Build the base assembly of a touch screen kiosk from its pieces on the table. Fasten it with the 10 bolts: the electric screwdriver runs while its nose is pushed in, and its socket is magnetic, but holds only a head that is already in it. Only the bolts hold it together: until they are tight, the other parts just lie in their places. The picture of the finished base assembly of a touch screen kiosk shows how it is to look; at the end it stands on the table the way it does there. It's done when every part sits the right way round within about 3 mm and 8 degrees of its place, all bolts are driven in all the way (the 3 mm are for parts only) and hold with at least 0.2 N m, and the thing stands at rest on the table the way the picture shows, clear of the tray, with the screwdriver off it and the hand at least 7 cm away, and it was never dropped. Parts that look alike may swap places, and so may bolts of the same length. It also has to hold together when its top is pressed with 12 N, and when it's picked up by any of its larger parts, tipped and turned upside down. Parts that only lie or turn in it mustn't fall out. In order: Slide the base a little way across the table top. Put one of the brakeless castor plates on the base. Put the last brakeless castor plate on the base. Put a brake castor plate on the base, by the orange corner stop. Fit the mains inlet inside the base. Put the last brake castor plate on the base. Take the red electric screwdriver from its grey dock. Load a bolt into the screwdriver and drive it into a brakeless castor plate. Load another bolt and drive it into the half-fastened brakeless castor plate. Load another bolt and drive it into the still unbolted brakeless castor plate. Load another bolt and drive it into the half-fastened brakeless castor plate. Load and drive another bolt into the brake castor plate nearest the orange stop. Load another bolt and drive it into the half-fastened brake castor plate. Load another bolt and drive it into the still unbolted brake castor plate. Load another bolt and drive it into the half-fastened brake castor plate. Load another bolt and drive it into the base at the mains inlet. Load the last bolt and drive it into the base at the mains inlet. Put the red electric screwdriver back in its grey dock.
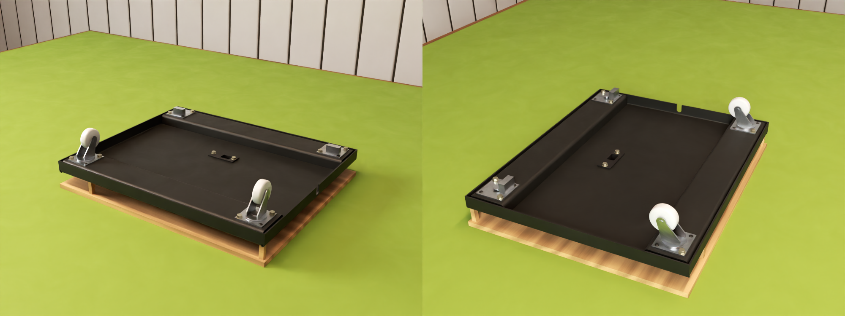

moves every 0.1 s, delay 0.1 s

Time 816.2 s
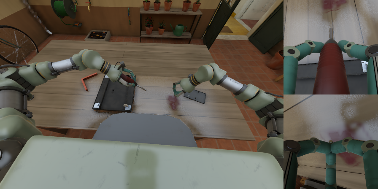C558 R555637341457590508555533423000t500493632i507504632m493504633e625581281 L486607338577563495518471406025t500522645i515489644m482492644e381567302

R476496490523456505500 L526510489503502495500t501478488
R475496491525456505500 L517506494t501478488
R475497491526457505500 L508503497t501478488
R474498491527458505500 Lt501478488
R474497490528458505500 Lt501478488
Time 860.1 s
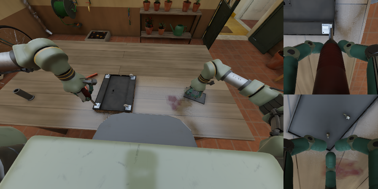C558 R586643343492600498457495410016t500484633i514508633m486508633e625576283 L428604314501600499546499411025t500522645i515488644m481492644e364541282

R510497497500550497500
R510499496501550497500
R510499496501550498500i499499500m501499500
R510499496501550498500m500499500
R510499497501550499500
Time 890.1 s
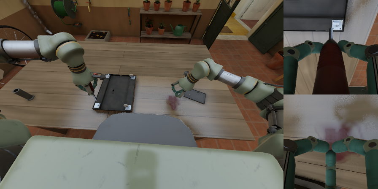C558 R558637340470595500569522431007t500489633i510506632m490506633e623574288 L429605323486599498546504411025t500522645i515488644m482492644e374534295

R533505506488545494500 L498503498
R533505506488546494500t500499500i501501500
R533504506489546494500t500499500m499500500
R532503507490546494500t500499500m499501500
R532502508491546494500
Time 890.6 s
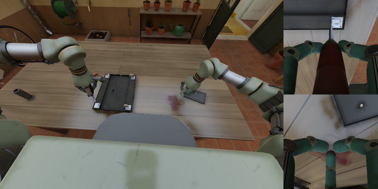C558 R573639343480598500506501400010t500487633i511507633m489506633e625574285 L428606323484599498545505411025t500522645i515488644m482492644e374535295

R532502508492547493500t500499500i501500500m499501500
R532503508493547493500
R532504507494547493500
R532503506494547494500
R532502506495547494500
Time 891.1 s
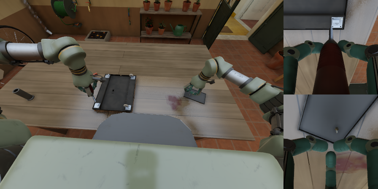C558 R585641347488599501447494415011t500486633i512507633m488507633e625575285 L428606323484599498545505411025t500522645i515488644m482492644e374535295

R533502507496547494500
R532504507497546494500
R531505506498545494500
R526507505499539495500
R520507503499531496500
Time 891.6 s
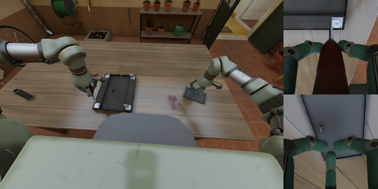C558 R600643351497600500404497471012t500486633i512507633m488507633e625577284 L428606323484599498545505411025t500522645i515488644m482492644e374535295

R512505502500519497500
R506502500500510498500
hold
hold
hold
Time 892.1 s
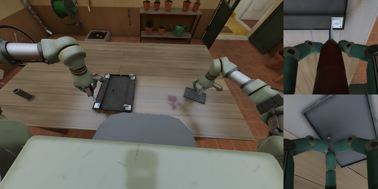C558 R603645352500600500401500488012t500486633i512507633m488507633e624578284 L428606323484599498545505411025t500522645i515488644m482492644e374535295

hold
hold
hold
hold
hold
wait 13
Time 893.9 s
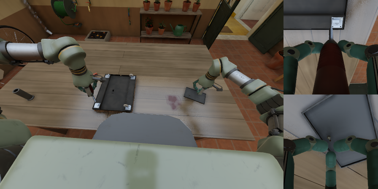C558 R603645352500600500401500488012t500486633i512507633m488507633e624578284 L428606323484599498545505411025t500522645i515488644m482492644e374535295

hold
hold
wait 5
L499500498
L499502497
L498505496
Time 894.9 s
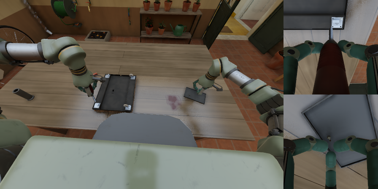C558 R603645352500600500401500488012t500486633i512507633m488507633e624578284 L428607323484599498545505411025t500522645i515488644m482492644e374535295

L498506496
L498505496
hold
L500500498
L500500498
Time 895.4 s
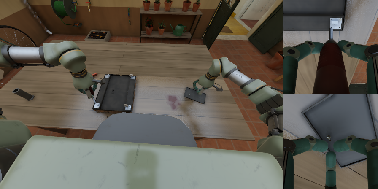C558 R603645352500600500401500488012t500486633i512507633m488507633e624578284 L427609322484599498545505411025t500522645i515488644m482492644e373536295

L500500498
L500500498
L500499498
hold
hold
L501499499
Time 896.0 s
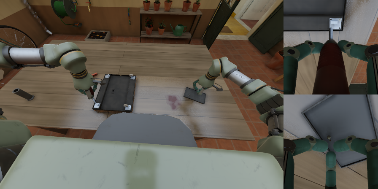C558 R603645352500600500401500488012t500486633i512507633m488507633e624578284 L427610322484599498545505411025t500522645i515488644m482492644e373537295

hold
L502499499
hold
L501497498500500499500
L498496498500500496500
L494496498500500493500
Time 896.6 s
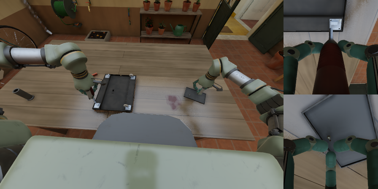C558 R603645352500600500401500488012t500486633i512507633m488507633e624578284 L427610321484599497545505411025t500522645i515488644m482492644e373537295

L490497498501500491500
L488498497501500490500
L487498497501500489500
L487498497501500490500
L491498498501500492500
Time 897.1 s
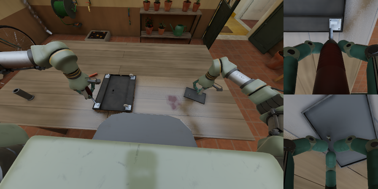C558 R603645352500600500401500488012t500486633i512507633m488507633e624578284 L424610321497600499545500411025t500522645i515487644m482492644e365540283

hold
hold
L500498499
hold
hold
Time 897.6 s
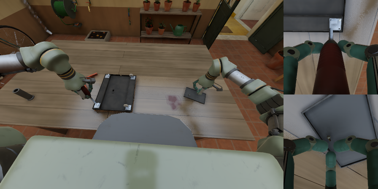C558 R603645352500600500401500488012t500486633i512507633m488507633e624578284 L422610321502600500545499411025t500522645i515487644m482492644e364541280

hold
hold
hold
Li476519481
hold
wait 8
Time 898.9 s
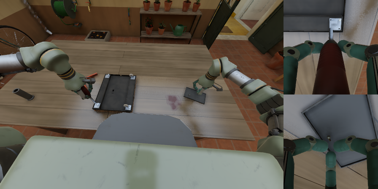C558 R603645352500600500401500488012t500486633i512507633m488507633e624578284 L422610321502600500545499411025t500522645i515488644m482492644e364541280

hold
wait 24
R500499499
R501501499502503501500 L500500499
R501503500503507502500 L500502499
R502506499506512503500 L500505499
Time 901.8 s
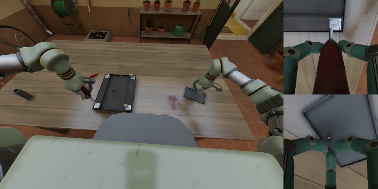C558 R603645352499600501401500490012t500486633i512507633m488507633e624578284 L422610321502600499545499411025t500522645i515488644m482492644e364541280

R501508499507515504500 L501506498
R501508499506514503500 L501506498
R499507499504510503500 L501506499
R498505499 L501505499499500500500
R497504497
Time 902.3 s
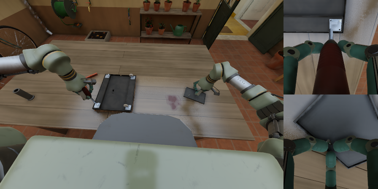C558 R603649353496600509400495507012t500486633i512507633m488507633e625582280 L422612321502600500545499411025t500522645i515488644m482493644e364542281

R497503497501501500500 L500504499m528513481
R497502497
R498502498 L500505498
R499502498
L499505499
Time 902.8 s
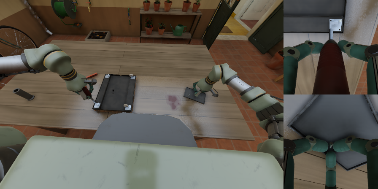C558 R602650352496599510400495508011t500486632i512507632m488507632e625583279 L422612322501600499546499411025t500522645i515488644m482493644e364542282

hold
Rt500501500i499499500m501499499
Rt500503499i496498498m504497498
Rt500505497i494496496m507496495 L499504498
Ri494496496m507496496
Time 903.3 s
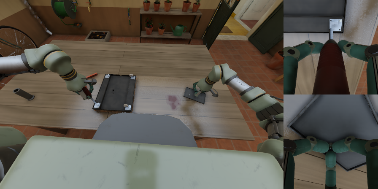C558 R602650352496599510400495508005t500489631i509505631m491505631e625583279 L422612322501600499546499411025t500522645i515488644m482493644e364542282

Rt500501500i498498499m502499499
Rt500500501 L499505498
Ri499500500m500500501 L499505497
Rt500501500m501500500 Lt501480490
R500498499t500501500 L500505497t501480490
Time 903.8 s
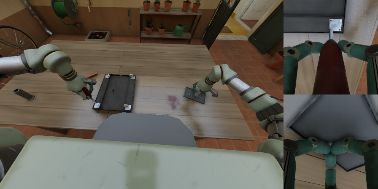C558 R602651352496599510400495508001t500491630i507504630m493504630e625583279 L422612322502600499545499411025t500522645i515488644m482493644e364542281

R500497499i498499499 L500505498t501480490
R500494498 Lt501480490
R500492498m502499500 L500506499t501480490
R500488499t500501500 Lt501480490
R499485499 L499506498t501480490
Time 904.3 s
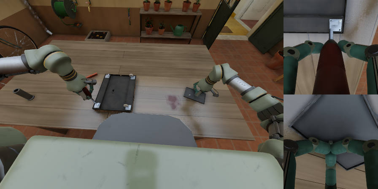C558 R602649351496599510400495508001t500491631i507504631m494504630e626582278 L422613322501600499546499411025t500522645i515488644m482493644e364542282

R499484500i497499499 Lt501480490
R499486500t500502500 Lt501480490
R499490501 Lt501480490
Rm502499499 Lt501480490
Rt500502499i497498498 Lt501480490
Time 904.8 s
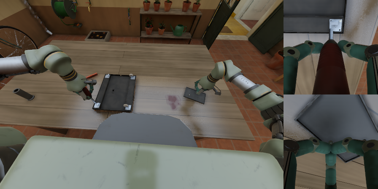C558 R602644352496599510400495508000t500492631i507504631m493504631e627580279 L422613322501600499546499411025t500522645i514487644m481493644e364542282

Rm503498499 Lt501480490
Lt501480490
Lt501480490
hold
Ri496498498
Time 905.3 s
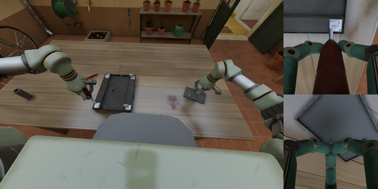C558 R602644352496599510400495508000t500492631i507504632m494504631e627580279 L422613322502600499546499411025t500522645i514487644m481493644e364542281

hold
hold
Rt500503499 Lm528512481
L499504498
Rm503498498 L499503498
L500500499
